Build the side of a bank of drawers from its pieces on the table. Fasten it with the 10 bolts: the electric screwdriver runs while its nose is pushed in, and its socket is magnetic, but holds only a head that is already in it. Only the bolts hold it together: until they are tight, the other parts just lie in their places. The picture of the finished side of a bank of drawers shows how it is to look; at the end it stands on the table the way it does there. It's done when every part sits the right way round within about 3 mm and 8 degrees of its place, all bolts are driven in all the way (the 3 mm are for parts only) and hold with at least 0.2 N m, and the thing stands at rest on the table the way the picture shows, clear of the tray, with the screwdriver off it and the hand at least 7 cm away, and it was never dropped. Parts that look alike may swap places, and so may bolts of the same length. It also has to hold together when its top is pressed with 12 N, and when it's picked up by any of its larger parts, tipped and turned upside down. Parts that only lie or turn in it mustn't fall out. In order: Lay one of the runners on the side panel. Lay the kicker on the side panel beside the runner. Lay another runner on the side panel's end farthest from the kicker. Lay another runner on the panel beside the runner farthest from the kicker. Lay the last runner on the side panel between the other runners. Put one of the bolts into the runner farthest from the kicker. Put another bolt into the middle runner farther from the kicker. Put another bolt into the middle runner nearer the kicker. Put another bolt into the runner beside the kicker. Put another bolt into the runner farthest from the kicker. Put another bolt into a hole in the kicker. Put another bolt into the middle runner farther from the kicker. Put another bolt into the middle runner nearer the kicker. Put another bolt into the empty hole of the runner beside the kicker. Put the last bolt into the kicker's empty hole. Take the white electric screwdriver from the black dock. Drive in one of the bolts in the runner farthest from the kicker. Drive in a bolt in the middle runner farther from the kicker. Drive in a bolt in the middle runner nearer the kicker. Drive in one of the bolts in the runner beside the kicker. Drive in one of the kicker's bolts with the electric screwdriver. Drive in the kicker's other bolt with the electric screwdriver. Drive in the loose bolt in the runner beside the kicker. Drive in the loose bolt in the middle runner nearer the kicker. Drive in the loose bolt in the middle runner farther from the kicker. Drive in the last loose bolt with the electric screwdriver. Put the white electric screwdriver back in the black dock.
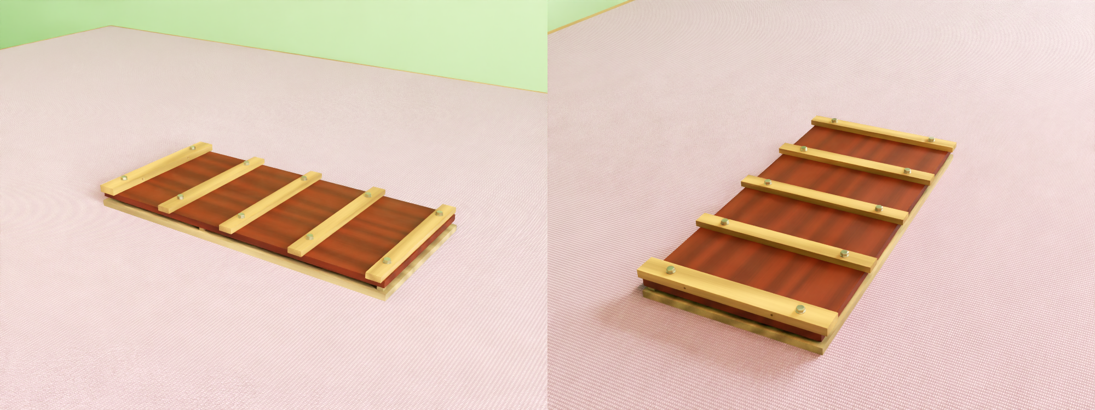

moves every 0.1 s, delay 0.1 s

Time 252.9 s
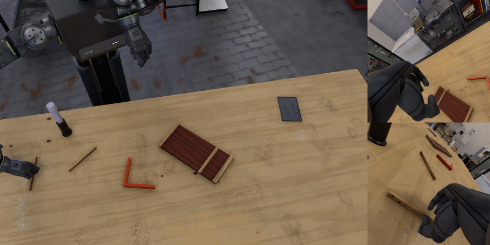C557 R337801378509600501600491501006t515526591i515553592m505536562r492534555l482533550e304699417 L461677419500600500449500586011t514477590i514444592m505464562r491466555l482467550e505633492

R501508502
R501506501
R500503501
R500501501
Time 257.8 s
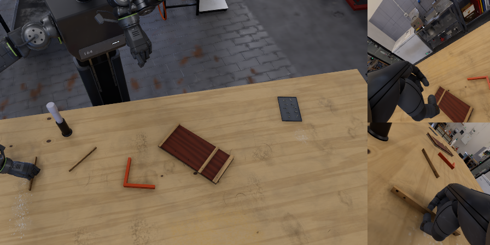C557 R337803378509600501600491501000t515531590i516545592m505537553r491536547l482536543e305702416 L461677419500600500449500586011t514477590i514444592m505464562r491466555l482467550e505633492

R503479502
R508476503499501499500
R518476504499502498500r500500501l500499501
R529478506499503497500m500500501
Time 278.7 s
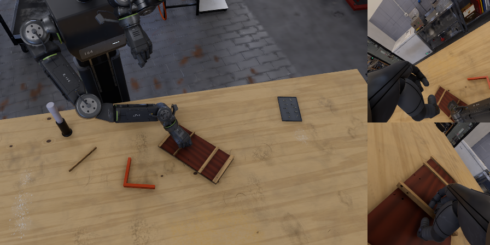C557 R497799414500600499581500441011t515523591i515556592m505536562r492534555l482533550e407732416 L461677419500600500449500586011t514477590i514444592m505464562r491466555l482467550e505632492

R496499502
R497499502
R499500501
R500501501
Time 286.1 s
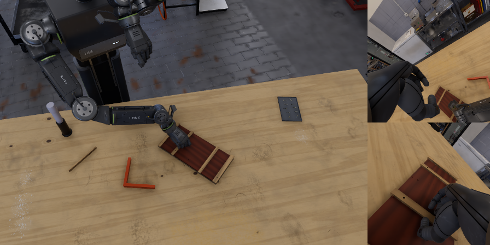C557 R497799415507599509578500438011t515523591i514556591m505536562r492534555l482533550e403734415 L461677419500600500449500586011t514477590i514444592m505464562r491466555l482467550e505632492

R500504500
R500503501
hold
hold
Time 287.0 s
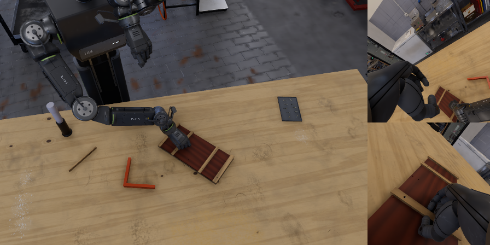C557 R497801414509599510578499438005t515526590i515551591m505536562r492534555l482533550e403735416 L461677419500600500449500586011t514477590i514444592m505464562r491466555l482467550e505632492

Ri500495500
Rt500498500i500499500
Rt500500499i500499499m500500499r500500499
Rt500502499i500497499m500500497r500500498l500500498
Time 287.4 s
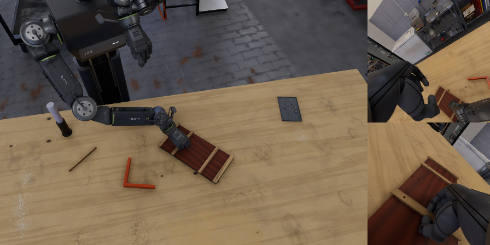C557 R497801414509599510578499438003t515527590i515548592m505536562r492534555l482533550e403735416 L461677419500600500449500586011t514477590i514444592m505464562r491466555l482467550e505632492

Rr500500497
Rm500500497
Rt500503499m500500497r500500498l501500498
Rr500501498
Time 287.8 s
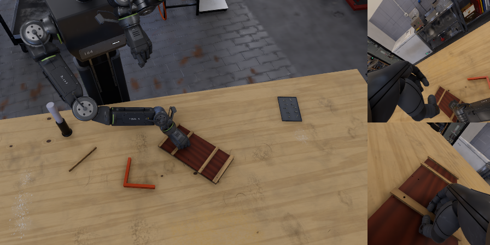C557 R497801414509599510578499438003t515527590i515548592m505537559r492534552l482533548e403735416 L461677419500600500449500586011t514477590i514444592m505464562r491466555l482467550e505632492

hold
Rl500501499
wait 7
Re504492496
Re508484491
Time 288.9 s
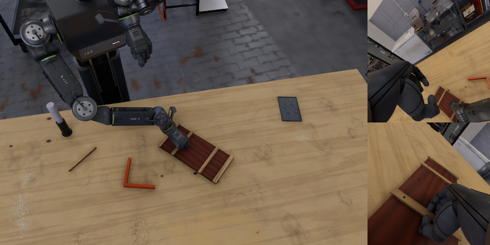C557 R497800414509599510578499438003t515527590i515548592m505537557r492535551l482534546e403735416 L461677419500600500449500586011t514477590i514444592m505464562r491466555l482467550e505632492

Ri501496498e511477488
Re513475489
Re515474491
Re512479494
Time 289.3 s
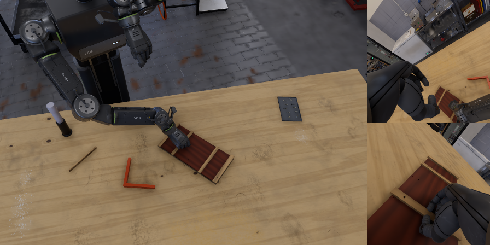C557 R497801414509599510578499438003t515527590i515548592m505537557r492535551l482534546e406728412 L461677419500600500449500586011t514477590i514444592m505464562r491466555l482467550e505632492

hold
hold
hold
hold
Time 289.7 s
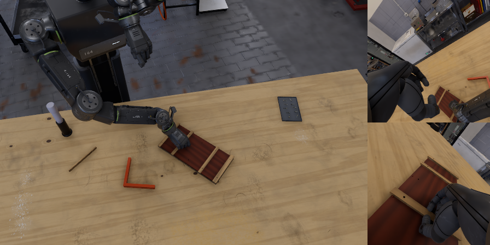C557 R497801414509599510578499438003t515527590i516548591m505537557r492535551l482534546e409723410 L461677419500600500449500586011t514477590i514444592m505464562r491466555l482467550e505633492

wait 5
R499499500
R499498500
R499497500e496505501
R499496500
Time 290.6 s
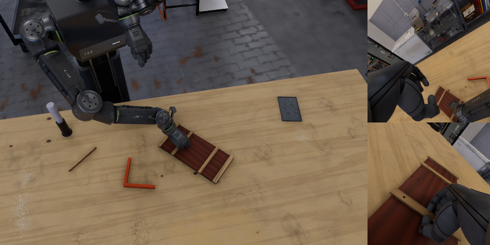C557 R497800414509599510578499438003t515527590i516548591m505537557r492535551l482534546e409723410 L461677419500600500449500586011t514477590i514444592m505464562r491466555l482467550e505633492

R498495500i500497499e495506501
R499494501
R498494502e495505499
R496494504
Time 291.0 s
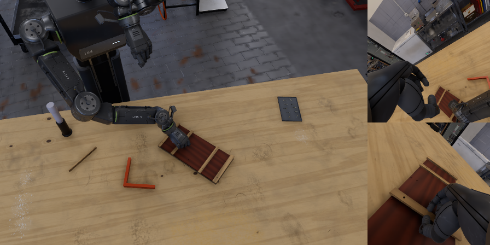C557 R497799414509599510578499438003t515527590i515548592m505536557r492535551l482534546e408724410 L461677419500600500449500586011t514477590i514444592m505464562r491466555l482467550e505632492

R494494505
R492493505
R490494507
R487494508t501503499
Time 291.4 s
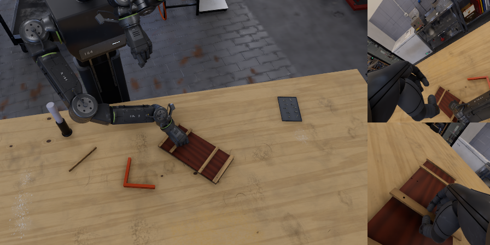C557 R495797416509599510578499438003t514527590i515548592m505536557r492535551l482534546e405725409 L461677419500600500449500586011t514477590i514444592m505464562r491466555l482467550e505633492

R485495510
R483496511
R482497512
R480498514
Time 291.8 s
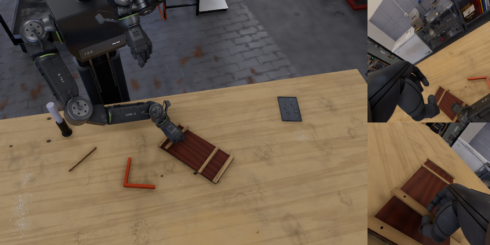C557 R490795419509599510578499438003t515527590i515548592m505536557r492535551l482534546e402725406 L461677419500600500449500586011t514477590i514444592m505464562r491466555l482467550e505633492

R478498515
R477499516t500503499
R476499517
R476499517
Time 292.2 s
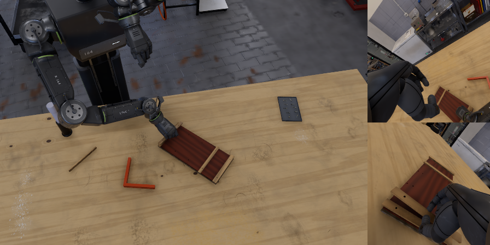C557 R483795424509599510578499438003t515527590i515548592m505536557r492535551l482534546e396727404 L461677419500600500449500586011t514477590i514444592m505464562r491466555l482467550e505633492

R477500516
R479501515
R480503514e490503498
R481504513
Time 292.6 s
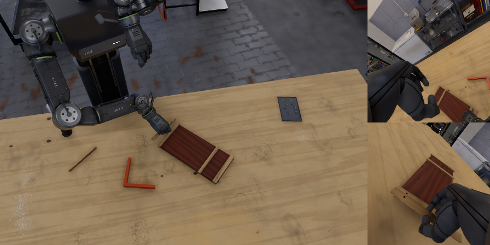C557 R475795430509599510578499438003t515527591i515548592m505536557r492535551l482534546e391729403 L461677419500600500449500586011t514477590i514444592m505464562r491466555l482467550e505633492

R484505511
R485506509
R488507508
R490508507
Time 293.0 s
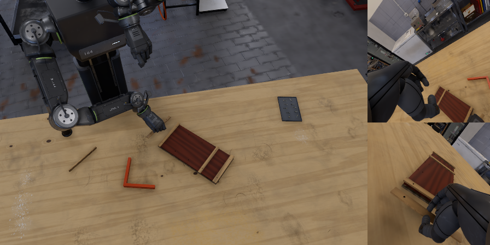C557 R469797434509599510578499438003t515527591i515548592m505536557r492535551l482534546e387731403 L461677419500600500449500586011t514477590i514444592m505464562r491466555l482467550e505633492

R493508506
R494508504
R496508503
R497508502
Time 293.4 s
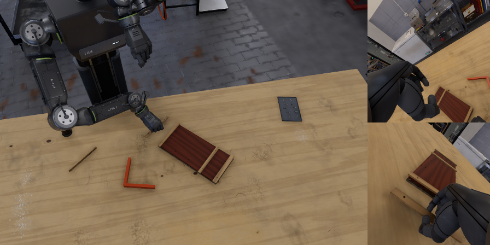C557 R467800435509599510578499438003t515527591i515548592m505536557r492535551l482534546e386733404 L461677419500600500449500586011t514477590i514444592m505464562r491466555l482467550e505633492

R498507501
R499506500
R500505500
R500503501
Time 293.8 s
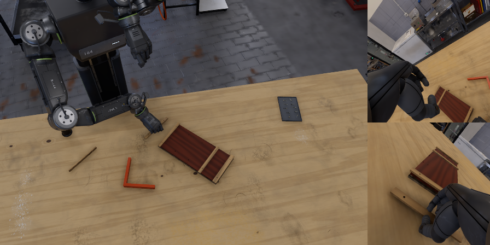C557 R466803435509599510578499438003t515527591i515548592m505536557r492535551l482534546e385735405 L461677419500600500449500586011t514477590i514444592m505464562r491466555l482467550e505633492

hold
R499500501
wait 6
Rt500501499i500499499
Rt500499500i500501500
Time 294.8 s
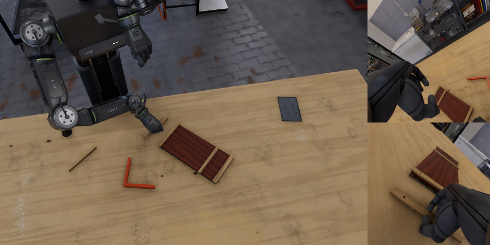C557 R466803436509599510578499438003t515527591i515548592m505536557r492535551l482534546e385735405 L461677419500600500449500586011t514477590i514444592m505464562r491466555l482467550e505633492

hold
Rt500498500i500502500
Rt500497500i500503500
Rt500494500i499507500m500500502r500500501l500500501
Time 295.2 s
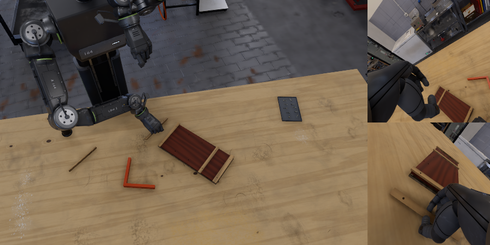C557 R466803436509599510578499438005t515525590i515549592m505536557r492535551l482534546e385735405 L461677419500600500449500586011t514477590i514444592m505464562r491466555l482467550e505633492

Ri499508500m500500503r500499502
Rt499498500m500500504r500499504l500500501
Rm500500503r500499503l500500501
Rm500500502l500500501
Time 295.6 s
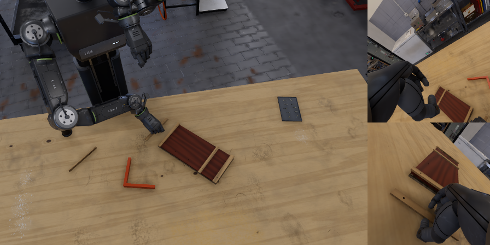C557 R466803436509599510578499438014t514521590i514557592m505536560r492534554l482534547e385735405 L461677419500600500449500586011t514477590i514444592m505464562r491466555l482467550e505633492

Rr500500501l500500501
Rm500500501l500500501
Rl500499502
hold
R500498501
R500494501
R499489501e502493495
R498483500
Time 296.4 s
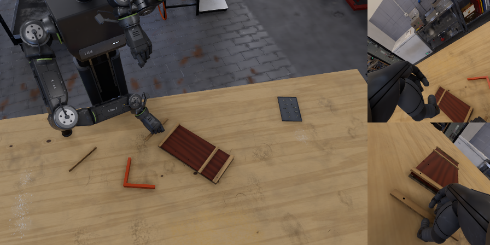C557 R466803436509599510578499438013t514521590i514558592m505536562r492533555l482533550e385735405 L461677419500600500449500586011t514477590i514444592m505464562r491466555l482467550e505633492

R498480500
R500479500
R500481500
R500484500
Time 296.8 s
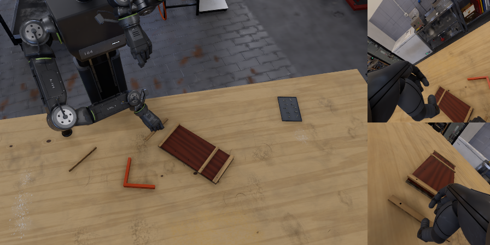C557 R466796436509599510578499438013t514521590i514558592m505536562r492533555l482533550e385732403 L461677419500600500449500586011t514477590i514444592m505464562r491466555l482467550e505632492

R500489500
hold
hold
R499499501
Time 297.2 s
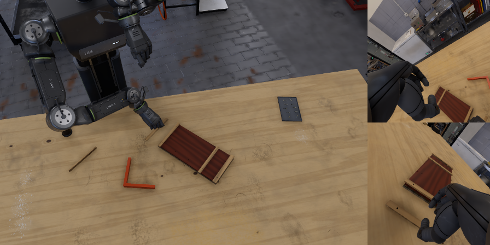C557 R466792435509599510578499438013t514521590i514558592m505536562r492533555l482533550e385730402 L461677419500600500449500586011t514477590i514444592m505464562r491466555l482467550e505632492

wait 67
R499498501
R499495501
R498491499t500501500i500498500
R496489497499498500500t500504499i500496499m500500499r500500499l500500499e497491493
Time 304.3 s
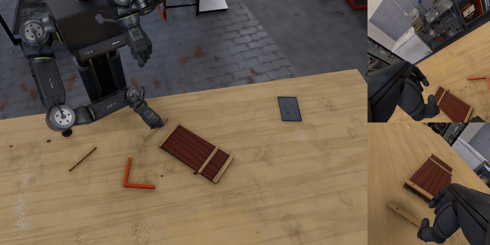C557 R466791436509599510578499438013t514521590i514558592m505536562r492533555l482533550e385730401 L461677419500600500449500586011t514477590i514444592m505464562r491466555l482467550e505632492

R491490493497495499500t501507498i501494497m500500497r500500497l500500498
R485493488496492499500t500501500i500501500m500500501r500500501l500500501
R479498483494489499500t500498501i500502501m500500501l500500501
R474503479493486499500r500500502e472484484
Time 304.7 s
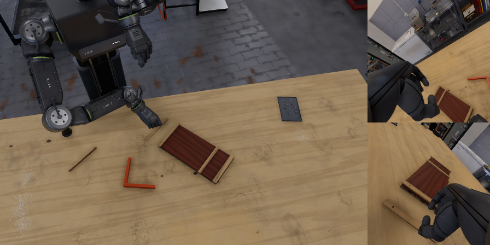C557 R464788433509599508581497442006t514526589i515553590m505536561r492533554l482533549e382727398 L461677419500600500449500586011t514477590i514444592m505464562r491466555l482467550e505632492

R472506478492484498500
R473506478492485498500
R476505481493487499500
R481504485494490499500
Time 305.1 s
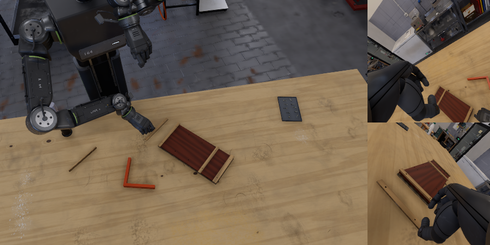C557 R455790425510599500590490458011t514523591i515556591m505536562r492533556l482533550e371722393 L461677419500600500449500586011t514477590i514444592m505464562r491466555l482467550e505633492

R487503491496493500500
R493502495498496500500
hold
hold
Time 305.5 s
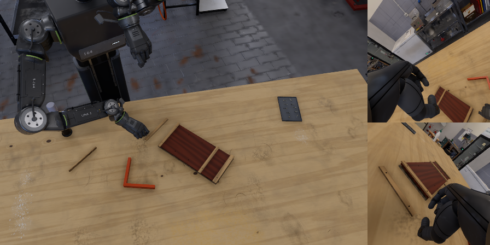C557 R449791421511599495594488468011t514523591i515556591m505536562r492533556l482533550e365720392 L461677419500600500449500586011t514477590i514444592m505464562r491466555l482467550e505633492

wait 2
R500499501
hold
B500502498
B498510491
B496523479
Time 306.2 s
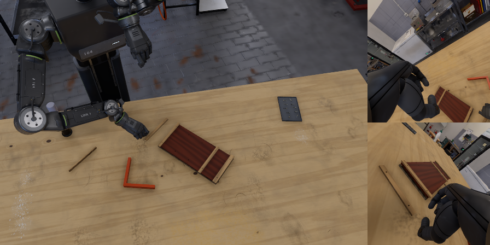C557 R449791420511599496594488468011t514523591i515556591m505536562r492533556l482533550e365719392 L461677419500600500449500586011t514477590i514444592m505464562r491466555l482467550e505633492

B495536467
B494547457
B493555450
B492559446
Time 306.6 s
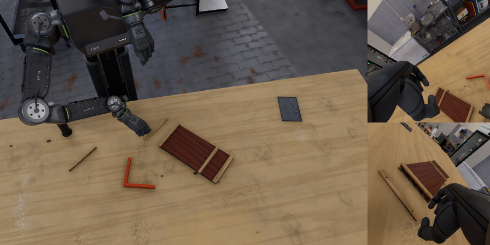C557 R453791425511599495591488460011t514523591i515556591m505536562r492533556l482533550e367720404 L464676423500600500457500590011t514477590i514444592m505464562r491466555l482467550e515633492

B492560445
B492558447
B493552452
B494543460
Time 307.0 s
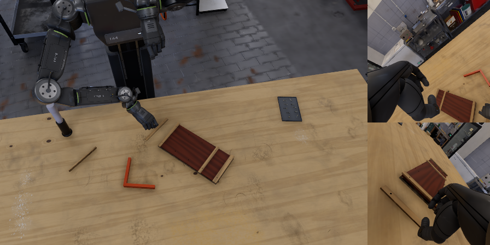C557 R460791433510599493583488446011t514523591i515556591m505536562r492533556l482533550e372719426 L472676429500600500472500596011t514477590i514444592m505464562r491466555l482467550e532633488

B496532471
B497519483
hold
hold
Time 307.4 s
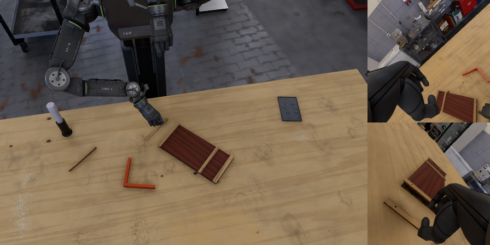C557 R466791436509599492578488438011t514523591i515556591m505536562r492533556l482533550e376719438 L477677432499600500481500598011t514477590i514444592m505464562r491466555l482467550e541632485

hold
hold
hold
hold
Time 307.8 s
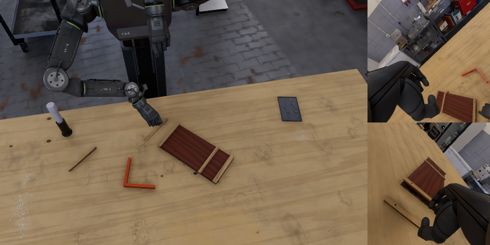C557 R465791436509599492578488438011t514523591i515556591m505536562r492533556l482533550e376719438 L475677431500600500481500598011t514477590i514444592m505464562r491466555l482467550e542633485

hold
hold
hold
hold
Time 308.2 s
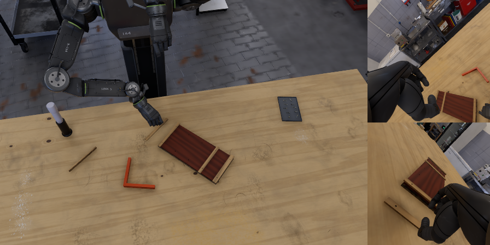C557 R465791436509599492578488438011t514523591i515556591m505536562r492533556l482533550e376719438 L476677431500600500481500598011t514477590i514444592m505464562r491466555l482467550e542633485

hold
hold
hold
hold
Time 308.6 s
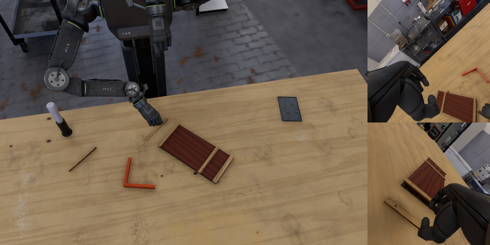C557 R465791436509599492578488438011t514523591i515556591m505536562r492533556l482533550e376719438 L476677431500600500481500598011t514477590i514444592m505464562r491466555l482467550e542633485

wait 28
Rt500502500i500498500
R500504501t500501500i500499500
R499509501t500504499i500497499r500500499
R499516501t501506498i501495498m500500497r500500497l501500498
R498521500t501507497i501494497
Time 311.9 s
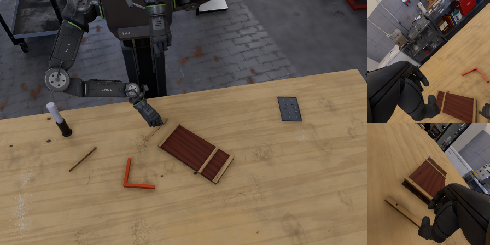C557 R465793436509599492578488438007t514525590i515554591m505536562r492533555l482533550e376720438 L476677431500600500481500598011t514477590i514444592m505464562r491466555l482467550e542633485

R497523500500501499500i501495498m500500497r500500497l501500498
R497522501t500503499m500500497r500500498l500500498
R498518501t500502500i500498500r500500498l500500498
R499512501t500502500i500498500m500500497r500500498l500500498e504506502
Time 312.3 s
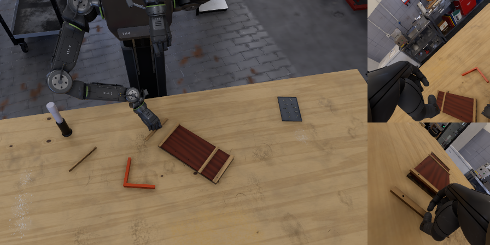C557 R464801436510599492577488438000t515532588i516548589m505536557r492533552l482533547e376725441 L476677431500600500481500598011t514477590i514444592m505464562r491466555l482467550e542633485

R500507502t499496503i499503503m500500505r500501503l500500504
Rr500500504
R501501501
R501501500r500500502l500500501
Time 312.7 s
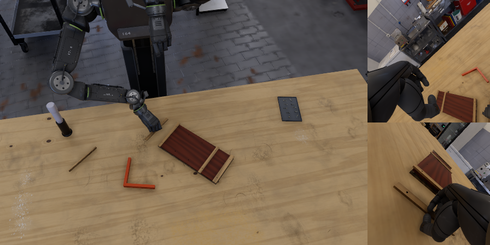C557 R464804437510599492577487438001t514529590i515549590m505536561r492533554l482533550e377727442 L476677431500600500481500598011t514477590i514444592m505464562r491466555l482467550e542633485

R502501499t500499500i499503502
R503500498
R504500498i499504503
R504500498
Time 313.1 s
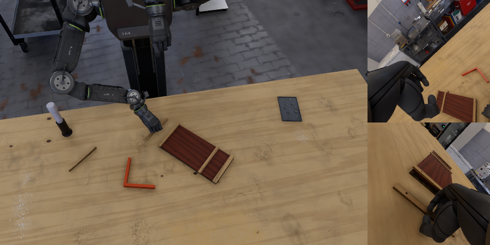C557 R465804436510599492577487438002t514528590i515549590m505536562r492534555l482533550e378727442 L476677432500600500481500598011t514477590i514444592m505464562r491466555l482467550e542633485

R504501498i499504503
R504501498
R503502498i499504503
R502501499
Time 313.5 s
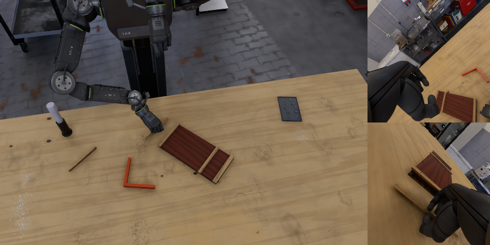C557 R466804435510599492577487438004t514528590i515553593m505536562r492534555l482533550e379727441 L476677431500600500481500598011t514477590i514444592m505464562r491466555l482467550e542633485

R502500500i500499499
Ri500498498
hold
Rt500501500i500497499
